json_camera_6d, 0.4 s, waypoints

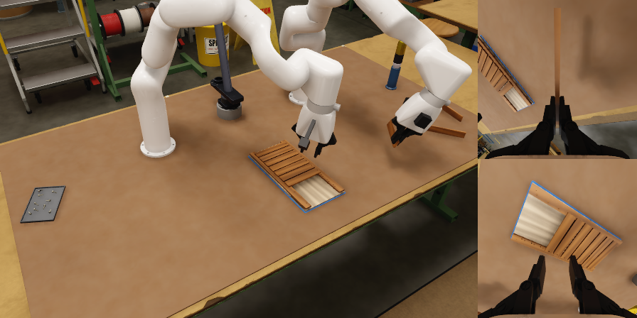R 216 -37 1217, -5 72 69, -88 -36 31, 36. L 510 -71 1294, -39 69 60, 91 38 16, 4. Camera 900, -1 -77 -64
{"right": {"position": [0.216, -0.037, 1.217], "rotation": [-0.471, 0.597, -0.649, -0.881, -0.356, 0.312], "gripper": 0.036}, "left": {"position": [0.510, -0.071, 1.294], "rotation": [0.116, -0.614, 0.780, 0.913, 0.375, 0.160], "gripper": 0.004}}

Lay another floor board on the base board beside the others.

{"right": {"position": [0.222, -0.060, 1.187], "rotation": [-0.080, 0.634, -0.769, -0.997, -0.047, 0.066], "gripper": 0.036}, "left": {"position": [0.430, -0.038, 1.246], "rotation": [0.089, -0.615, 0.783, 0.621, 0.649, 0.439], "gripper": 0.000}}
